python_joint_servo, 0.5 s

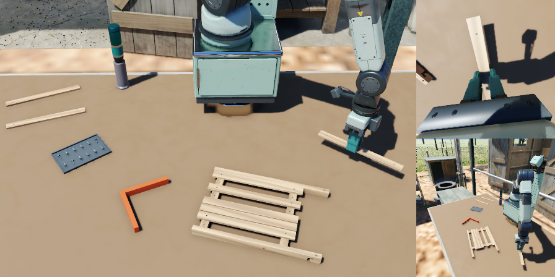R joints -45 52 6 108 -15 20 11, 292 320 60, 0 0 -100, -79 61 0, 20. Camera 1209 -91 915, -74 0 -67, 1 100 0
arm.servo_j([-0.787, 0.912, 0.112, 1.891, -0.268, 0.353, 0.194])
arm.gripper.move(0.020)

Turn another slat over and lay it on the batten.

arm.servo_j([-0.725, 0.855, 0.014, 1.975, -0.045, 0.311, 0.470])
arm.gripper.move(0.011)
